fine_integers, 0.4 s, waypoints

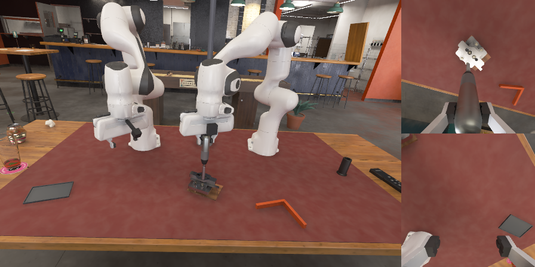R 440 -343 221, 0 0 -100, 71 -71 0, 80. L 469 -32 253, 0 1 -100, -34 94 1, 32. Camera 1167 -93 597, -91 5 -41, 3 100 6
43955,-34330,22066,-29005,-12014,58,7955,46886,-3199,25279,5452,-30906,-93,3150

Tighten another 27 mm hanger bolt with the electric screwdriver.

43905,-34333,22026,-29022,-12050,79,7955,47287,-3220,24079,5475,-30992,-129,13
